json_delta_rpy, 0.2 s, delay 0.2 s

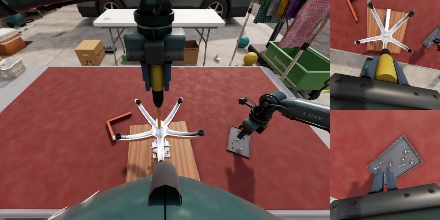R 457 -336 63, 0 11 -99, 61 -78 -8, 9. L 393 19 385, -3 0 -100, -1 -100 0, 34. Base. Head 0 47. Camera 109 0 600, 68 0 -73, 0 -100 0

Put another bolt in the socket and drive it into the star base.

{"right": {"position": {"x": 0.0, "y": -2.1, "z": -3.6}, "rotation": {"roll": -1.0, "pitch": -0.1, "yaw": -0.7}}, "left": {"position": {"x": 0.1, "y": 0.9, "z": -18.2}, "rotation": {"roll": 0.0, "pitch": 0.0, "yaw": 0.5}, "grip": 0.00}}
